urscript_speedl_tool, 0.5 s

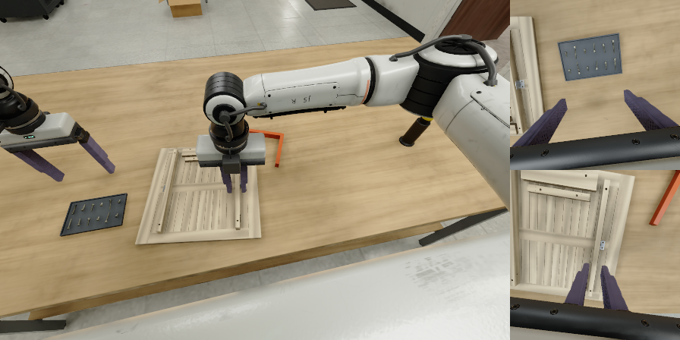R -46 458 270, -1 100 0, 100 1 5, 24. L -444 450 311, 0 100 0, -98 0 -20, 115. Base. Head -12 55. Camera 535, 0 82 57, 100 0 0

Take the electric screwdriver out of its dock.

speedl(in_tool([0.001, 0.000, -0.044, 0.00, 0.00, 0.00]), a=5) # right
rq_move(207) # right
speedl(in_tool([0.000, 0.000, 0.000, 0.00, 0.00, 0.00]), a=5) # left
rq_move(25) # left
set_base([0.000, 0.000, 0.000])
set_head([0.00, 0.00])
